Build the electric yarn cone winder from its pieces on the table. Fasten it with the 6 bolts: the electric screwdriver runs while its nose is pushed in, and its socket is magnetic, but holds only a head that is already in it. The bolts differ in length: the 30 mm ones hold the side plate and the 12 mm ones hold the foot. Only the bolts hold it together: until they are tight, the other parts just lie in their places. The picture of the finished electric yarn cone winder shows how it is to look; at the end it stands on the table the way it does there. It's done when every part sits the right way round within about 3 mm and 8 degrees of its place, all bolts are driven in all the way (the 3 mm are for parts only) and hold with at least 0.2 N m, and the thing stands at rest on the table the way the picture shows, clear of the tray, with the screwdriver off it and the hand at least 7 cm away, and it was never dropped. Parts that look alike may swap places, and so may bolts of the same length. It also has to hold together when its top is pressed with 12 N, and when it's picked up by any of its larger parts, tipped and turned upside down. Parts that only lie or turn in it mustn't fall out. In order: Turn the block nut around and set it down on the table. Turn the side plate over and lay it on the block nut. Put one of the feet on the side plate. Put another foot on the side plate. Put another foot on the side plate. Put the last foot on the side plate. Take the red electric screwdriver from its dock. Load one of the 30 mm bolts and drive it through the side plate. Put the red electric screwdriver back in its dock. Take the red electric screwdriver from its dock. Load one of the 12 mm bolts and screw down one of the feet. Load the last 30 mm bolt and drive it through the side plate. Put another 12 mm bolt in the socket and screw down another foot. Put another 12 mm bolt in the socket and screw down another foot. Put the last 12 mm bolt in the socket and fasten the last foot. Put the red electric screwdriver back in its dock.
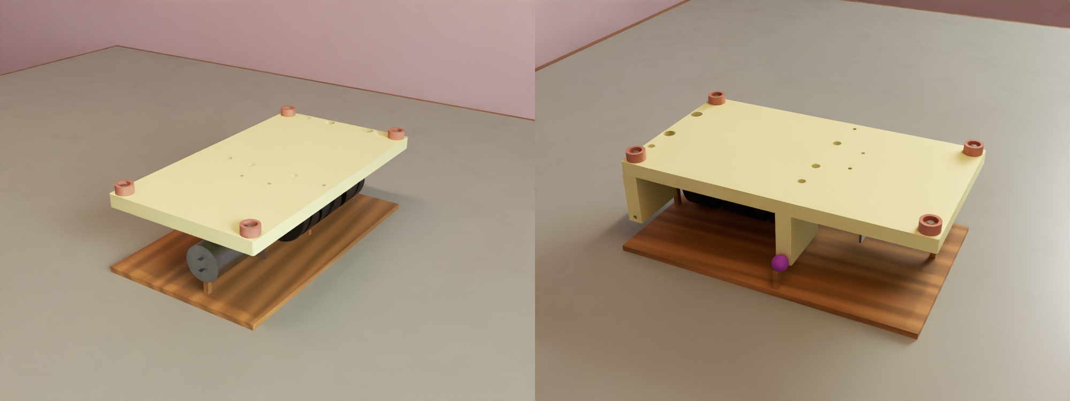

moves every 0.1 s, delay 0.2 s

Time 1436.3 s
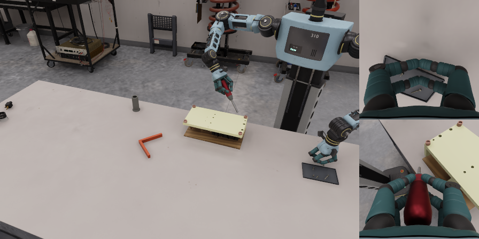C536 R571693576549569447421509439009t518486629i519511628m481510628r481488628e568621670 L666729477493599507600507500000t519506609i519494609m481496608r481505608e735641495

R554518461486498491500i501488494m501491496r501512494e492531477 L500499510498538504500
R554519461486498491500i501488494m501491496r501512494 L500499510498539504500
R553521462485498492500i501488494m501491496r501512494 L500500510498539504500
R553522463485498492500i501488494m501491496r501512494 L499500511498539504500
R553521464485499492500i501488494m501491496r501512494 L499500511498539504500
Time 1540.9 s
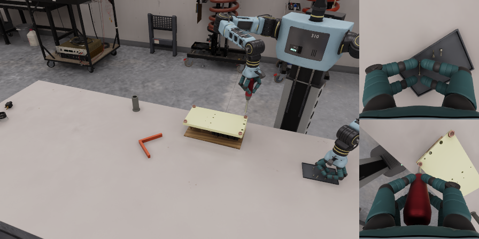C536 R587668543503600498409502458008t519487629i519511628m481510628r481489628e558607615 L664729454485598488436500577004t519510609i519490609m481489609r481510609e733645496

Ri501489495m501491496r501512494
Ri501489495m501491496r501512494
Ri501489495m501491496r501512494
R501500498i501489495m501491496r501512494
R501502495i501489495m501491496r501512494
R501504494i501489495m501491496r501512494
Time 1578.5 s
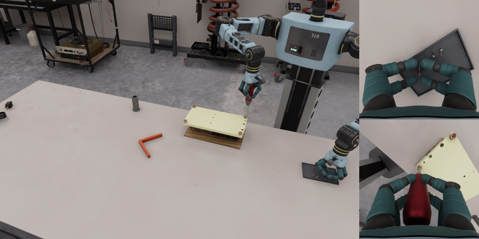C536 R587674540503600498409502458008t519487629i519511627m481510627r481489628e559610612 L664729454485598488436500577004t519510609i519490609m481489609r481510609e733645496

Ri503489495m503491496r503511495
R499505501i503489495m503491496r503511495
Ri503489495m503491496r503511495
Ri503490495m503491496r503511495
Ri503490495m503492496r503511495
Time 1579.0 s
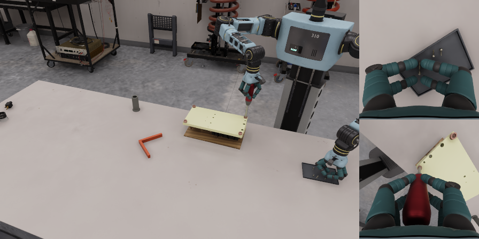C536 R587675540503600498409502458008t519487629i519511627m481510627r481489628e559611612 L664729454485598488436500577004t519510609i519490609m481489609r481510609e733645496

R500505502i503490495m503492496r503511495
Ri503490495m503492496r503511495
Ri503490495m503491496r503511495
Ri503490496m503491497r503511495
R499505502i503490496m503491497r503511495
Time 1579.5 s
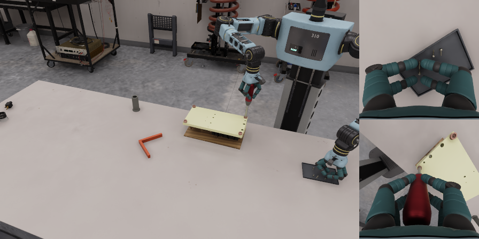C536 R587675540503600498409502458008t519487629i519511627m481510627r481489627e559611612 L664729454485598488436500577004t519510609i519490609m481489609r481510609e733645496

Ri503490496m503491497r503511495
Ri503489496m503491497r503511496
Ri503489495m503491496r503511495
Ri503489495m503491496r503511495
R500505501i503489495m503491496r503511495
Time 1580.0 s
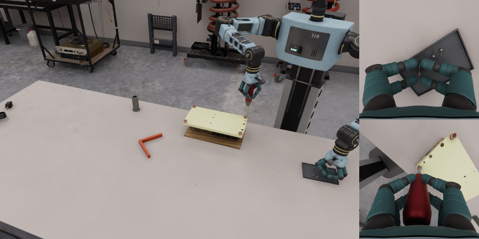C536 R587675540503600498409502458008t519487629i519511627m481510627r481489627e559611612 L664729454485598488436500577004t519510609i519490609m481489609r481510609e733645496

Ri503490496m503491496r503511495
Ri503490496m503491496r503511495
Ri503490496m503491497r503511495
R499505502i503490496m503492497r503511496
Ri503489495m503492496r503511495
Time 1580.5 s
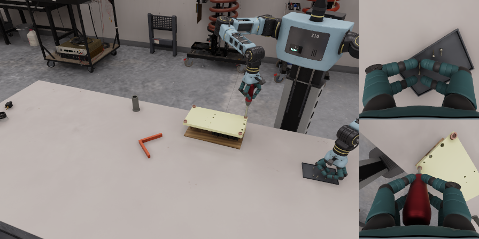C536 R587675540503600498409502458008t519487629i519511627m481510627r481489627e559611612 L664729454485598488436500577004t519510609i519490609m481489609r481510609e733645496

Ri503490495m503491496r503511495
Ri503490496m503491496r503511495
Ri503490496m503491497r503511495
R500505501i503490496m503491497r503511495
Ri503490496m503491497r503511495
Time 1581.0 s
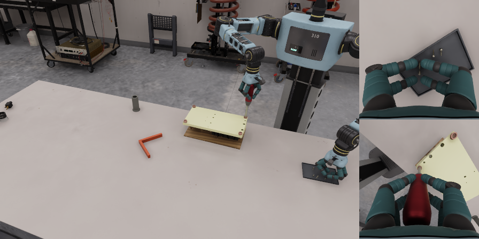C536 R587675540503600498409502458008t519487629i519511627m481510627r481489627e559611612 L664729454485598488436500577004t519510609i519490609m481489609r481510609e733645496

Ri503490496m503491496r503511495
R499505502i503490496m503491496r503511495
Ri503489496m503491496r503511495
R499505502i503489495m503491496r503511495
Ri503490495m503491496r503511495
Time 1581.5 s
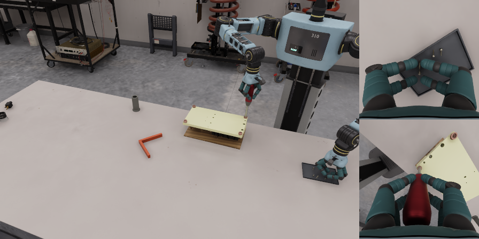C536 R587675540503600498409502458008t519487629i519511627m481510627r481489627e559611612 L664729454485598488436500577004t519510609i519490609m481489609r481510609e733645496

Ri503490495m503491496r503511495
Rt500510497i500489496m500488496r500511496
Ri500488496r500512496
hold
Rr500514495
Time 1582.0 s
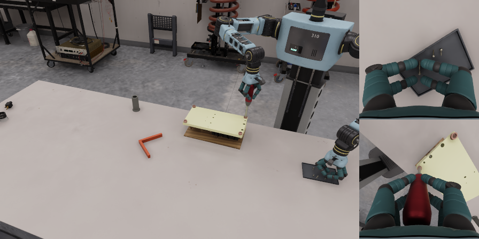C536 R587676540503600498410502457008t519487629i519511627m481510627r481489627e559611612 L664729454485598488436500577004t519510609i519490609m481489609r481510609e733645496

Rt499508497i500487495
Re514608500
Rr500513494 Le498498499
Rr500512495e514594502
hold
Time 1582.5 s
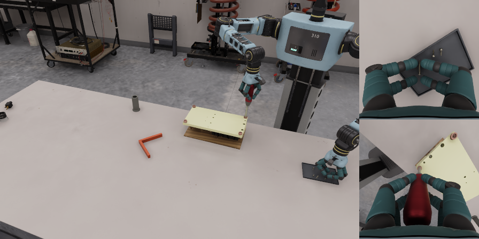C536 R589675539503600498411502455008t519487629i519511628m481509627r481489628e559624611 L664729454485598488436500577004t519510609i519490609m481489609r481510609e734646496

hold
Rm500489495
hold
hold
hold
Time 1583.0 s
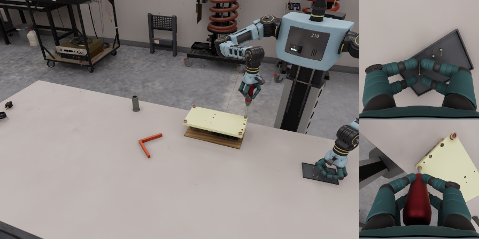C536 R587675540504600497409502458007t519487629i519511628m481509628r481489628e562637612 L664729454485598488436500577004t519510609i519490609m481489609r481510609e733644496

hold
hold
hold
hold
hold
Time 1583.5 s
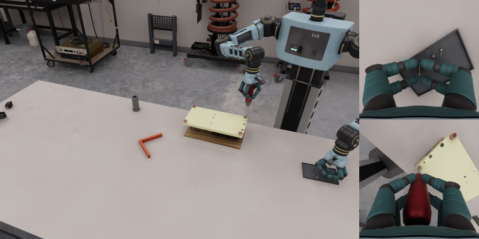C536 R587675540503600498409502458007t519487629i519511628m481509628r481489628e562637612 L664729454485598488436500577004t519510609i519490609m481489609r481510609e733644495

hold
hold
Rm500488495
hold
hold
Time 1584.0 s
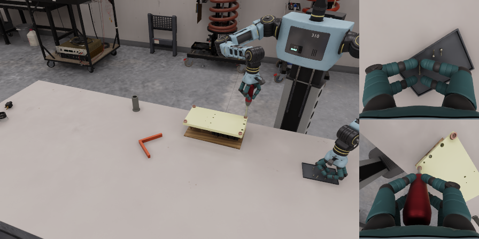C536 R587675540503600498409502458007t519487629i519511628m481509628r481489628e562637612 L664729454485598488436500577004t519510609i519490609m481489609r481510609e733644496

hold
hold
hold
hold
hold
hold
hold
hold
hold
hold
hold
hold
hold
hold
Rm500488494
hold
hold
hold
hold
hold
hold
hold
hold
hold
hold
hold
hold
hold
hold
Rt499507497
hold
hold
hold
hold
hold
hold
hold
Rr500513494
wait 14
Rt499507498
Rm500487494
hold
hold
hold
hold
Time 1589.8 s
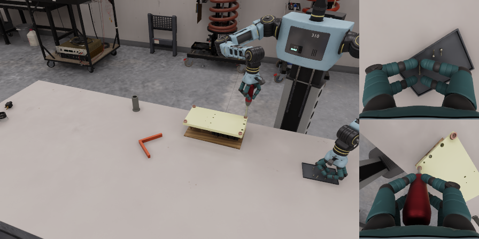C536 R587675540503600498409502458008t519487629i519511628m481509628r481489628e562637612 L664729454485598488436499577004t519510609i519490609m481489609r481510609e733644496

hold
hold
Ri500488495
hold
hold
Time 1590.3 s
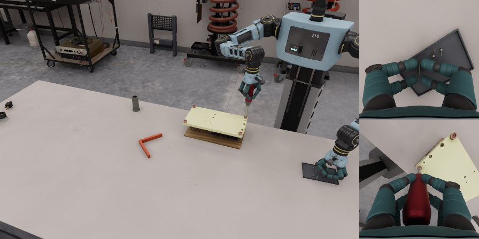C536 R587675540504600498409502458008t519487629i519511628m481509628r481489628e562637612 L664729454485598488436500577004t519510609i519490609m481489609r481510609e733644496

hold
hold
hold
hold
hold
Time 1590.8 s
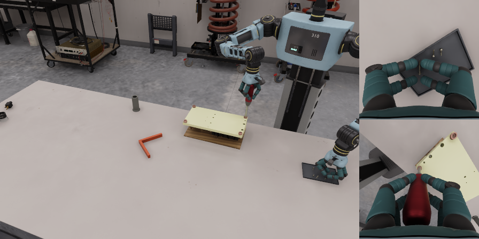C536 R587675540504600497409502458008t519487629i519511628m481509628r481489628e562637612 L664729454485598488436500577004t519510609i519490609m481489609r481510609e733644496

hold
hold
hold
hold
hold
hold
hold
hold
hold
hold
hold
hold
Rm500487493
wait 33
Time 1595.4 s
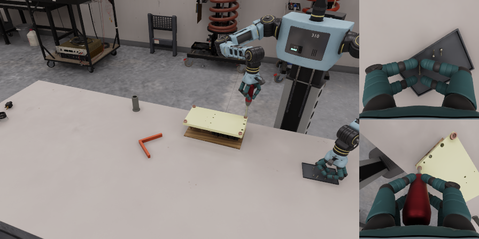C536 R587675540504600497409502458008t519487629i519511628m481509627r481489628e562637612 L664729454485598488436500577004t519510609i519490609m481489609r481510609e733644496

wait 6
Ri500488496
hold
hold
hold
R500502501 L497502500
R499494501 L493507497
R499484501e498490496 L491511496
R499473501i500488495r500514494e495478496 L493513497
R500470501e494473496 L496510499
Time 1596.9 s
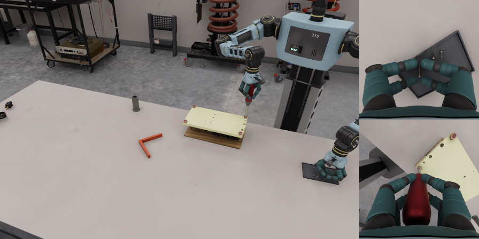C536 R587674540504600498409502458008t519487629i519511629m481509628r481489628e562637612 L663731453485598488436499577004t519510609i519490609m481489609r481510609e731645495

R501476501 L500506501
hold
Lm500500501
hold
Lr500501501
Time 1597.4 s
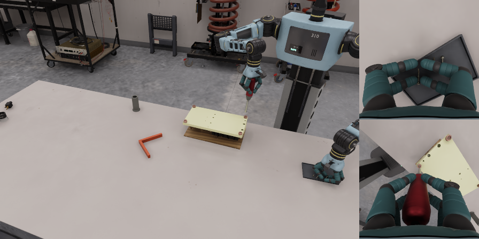C536 R587666540503600498409502458008t519487630i519511629m481509627r481489628e561630611 L662734453485598488436499577004t519510609i519490609m481490608r481510608e729647496

hold
Lr500501502
Lm500499502
hold
hold
Lm500499502r500501502
hold
hold
Lm500499502r500502502
hold
Lm500499503r500502503
Ri500487494m500488494 Lm500498503
hold
hold
hold
hold
hold
hold
Lr500503502
Lm500497502
hold
hold
hold
Lm500497503r500503503
hold
hold
hold
hold
hold
hold
Lm500496503r500504503
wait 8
Lt500499500i500501500m500498503r500502503
Lt500495500i500505500m500504501r500496501
L500503501
Lt500495500i500505500m500505500r500495500
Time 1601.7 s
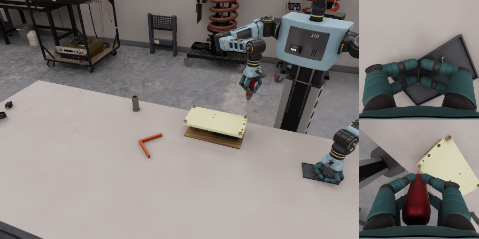C536 R587666540503600498409502458008t519487630i519511629m481509628r481489628e561630611 L662733453485598488436500577001t519509609i519491609m481490609r481510609e729647496

Lt500499499i500501499m500501499r500499499
Lt500498498i500504497m500503498r500497498
Lt500497497i500505496
Ri500486493 Lt500497498
L501500501
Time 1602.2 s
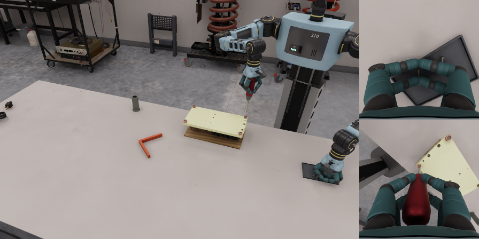C536 R587666540503600498409502458008t519487630i519511629m481509628r481489628e561630611 L661734453485598488436500577000t519506609i519494609m481494607r481505607e729647496

L501499501
Ri500487494
L501499500499497500500
L501499500499493500500
L502499499500488500500
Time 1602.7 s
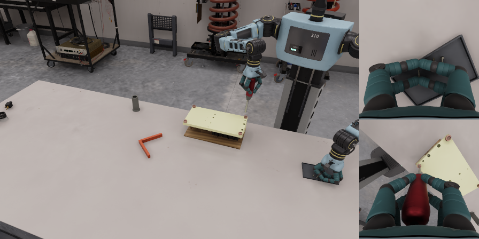C536 R587666540503600498409502458008t519487630i519511629m481509627r481489628e561630611 L661734452485598488435500576000t519506609i519494609m481495607r481505607e729647496

L502499498500483500500m500502499
L503499498500479500500t500497498i500505496m500503498r500497498
L503499497500477500500i500506496m500504498r500496498
L503499498500477500500
L503499497499477500500
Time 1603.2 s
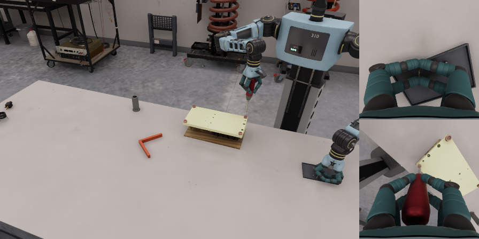C536 R587666540503600498409502458008t519487630i519511629m481509627r481489628e561630611 L662734451488598485420500560000t519505609i519494609m481495607r481505607e728647496

L502499498499479500500
L502499498499483500500
L501499499500488500500t500498498i500504497m500503498r500497498
Lt500501499i500501498m500499499r500501499
Lt500504500i500497500m500496501r500504501
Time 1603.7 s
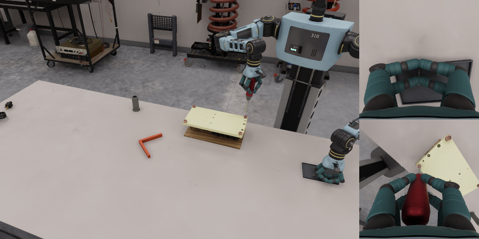C536 R587666540503600498409502458008t519487630i519511629m481509627r481489628e561630611 L663733450493598482407500536000t519506609i519494609m481495608r481505608e727648496

Lt500504500i500496500m500495501r500505501
Lt500503501
Rm500489495
hold
hold
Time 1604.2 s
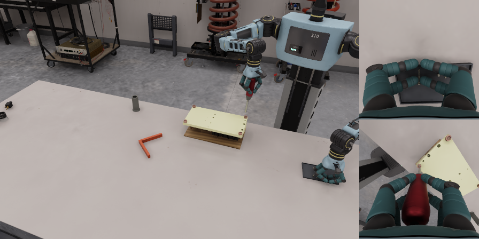C536 R587666540503600498409502458008t519487630i519511629m481509628r481489628e561630611 L663733450494598482406500534003t519510609i519490609m481491609r481509609e727648496

Lr500501501
L500500501501500499500
Rm500488494 L500501501503500499500
L500501501505500498500r500502501
L500502501506500498500
L500502501506500498500m500499501
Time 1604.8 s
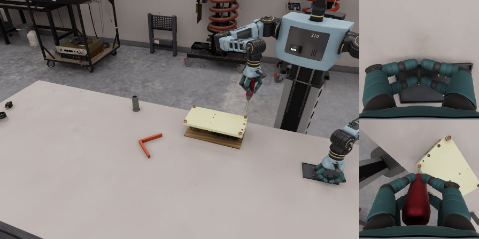C536 R587666540503600498409502458008t519487630i519511629m481509628r481489628e561630611 L663734450495599485406500534004t519510609i519490609m481490609r481510609e726649496

L500502501506500498500
L500502501506500498500r500502502
L500502501505500498500
L500502501504500498500
hold
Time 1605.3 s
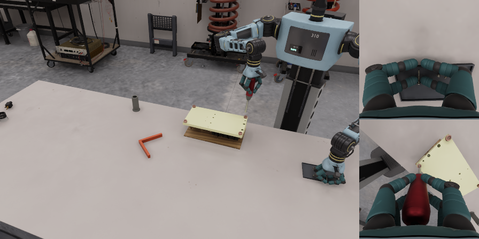C536 R587666540503600498409502458008t519487630i519511629m481509628r481489628e561630611 L663734450497600494406500534004t519510609i519490609m481490608r481510608e722649496

Lm500499502
hold
L501501502500500500500r500502503
hold
Lm500498502
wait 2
L501502501
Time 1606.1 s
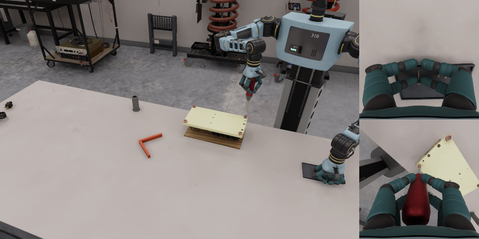C536 R587666540503600498409502458008t519487630i519511629m481509628r481489628e561630611 L663734450499600496406500534004t519510609i519490609m481490609r481510609e720649496

Lr500503503
hold
hold
hold
hold
hold
Lr500504503
Lm500498502
hold
hold
hold
Rr500513494
hold
hold
Ri500486493
hold
Lr500505503
hold
hold
hold
hold
Lm500498503
hold
hold
Lr500503503
hold
hold
Rm500489495 Lm500497502
hold
Lr500502503
hold
hold
hold
hold
hold
hold
hold
hold
hold
hold
Lr500502503
hold
Lm500498502
hold
hold
hold
hold
Lm500499502
hold
hold
hold
hold
hold
hold
Lm500499501
hold
hold
Lr500502502
hold
hold
hold
hold
hold
hold
hold
hold
hold
hold
Lm500500501
Lr500502502
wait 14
Lm500499500
hold
hold
Lm500499501
hold
hold
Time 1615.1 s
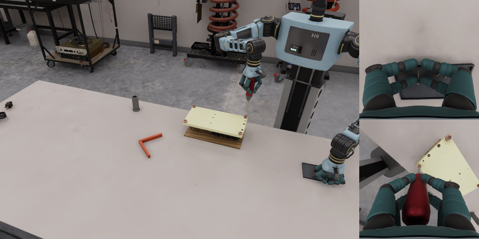C536 R587666540503600498409502458008t519487630i519511629m481509628r481489628e561630611 L663734450499600496406500534004t519510609i519490609m481490609r481510609e720650496

hold
hold
hold
hold
hold
hold
hold
hold
hold
Lm500500502
hold
hold
hold
hold
Lr500501502
Rm500488494
hold
Lm500499501
hold
hold
hold
Lm500499501
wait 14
Lt500497500i500502500m500501501r500498502
Lt500495500i500505500m500505500r500495500
L502503501t500495500
L502504500t500496500i500504500m500505500r500496500
Lt500498498i500503498m500502499r500498499
Lt500498497i500504496m500502498r500497498
hold
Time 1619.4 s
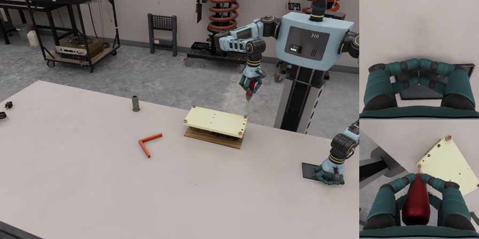C536 R587666540503600498409502458008t519487630i519511629m481509628r481489628e561630611 L663735450499600496406500534000t519506610i519493610m481494608r481506608e720650496

Li500503497
hold
L501501501
Lt500498499
L501500501
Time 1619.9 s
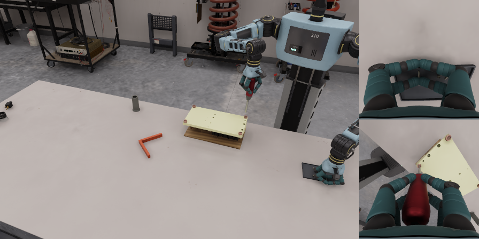C536 R587666540503600498409502458008t519487630i519511629m481509628r481489628e561630611 L663735450499600496406500534000t519506608i519494608m481495606r481505607e719650496

Lr500498500
L501499501
hold
L501499501
L501499501i500503498
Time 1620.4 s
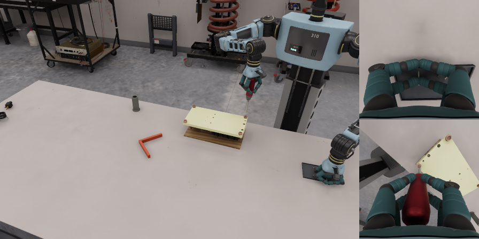C536 R587666540503600498409502458008t519487630i519511629m481509628r481489628e561630611 L663735450499600496406500534000t519506608i519494608m481494607r481505607e720650496

L501498501
Li500504498m500503499r500498499
L501498501t500497498i500505497m500504498r500497498
Lt500496498r500496498
L501498501t500496497i500506496m500504497r500496497
